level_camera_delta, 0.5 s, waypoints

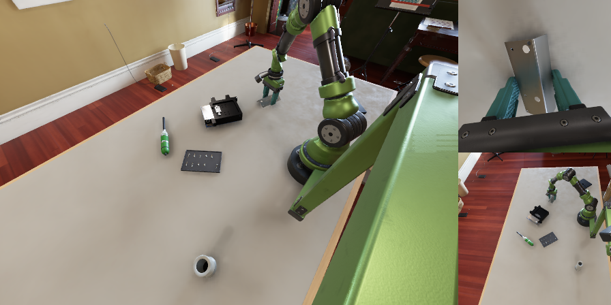R 212 525 735, 0 100 1, -54 0 84, 53. Camera 537, 0 81 59, 100 0 0

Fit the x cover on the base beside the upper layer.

R498501499500542500498
